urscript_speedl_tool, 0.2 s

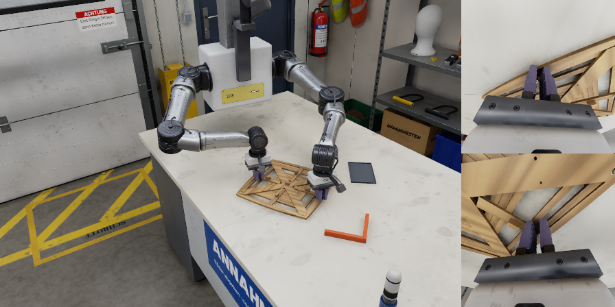R 59 869 1290, 0 100 0, -96 0 -27, 10. L 282 870 1140, 0 100 1, -96 0 -27, 10. Base. Camera 896, -3 51 86, 100 6 0

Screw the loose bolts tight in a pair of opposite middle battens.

speedl(in_tool([0.000, 0.000, 0.000, 0.00, 0.00, 0.00]), a=5) # right
rq_move(237) # right
speedl(in_tool([0.000, 0.000, 0.000, 0.00, 0.00, 0.00]), a=5) # left
rq_move(237) # left
set_base([0.000, 0.000, 0.00])
